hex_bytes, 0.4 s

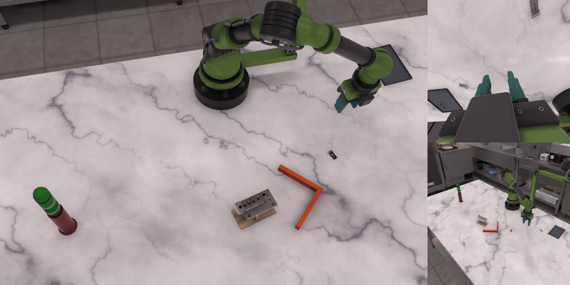R 379 1032 728, -7 99 14, -93 -1 -37, 39. Camera 1096, 0 86 50, 100 0 0

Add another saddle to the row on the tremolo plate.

77049B8F0806B65C7295F
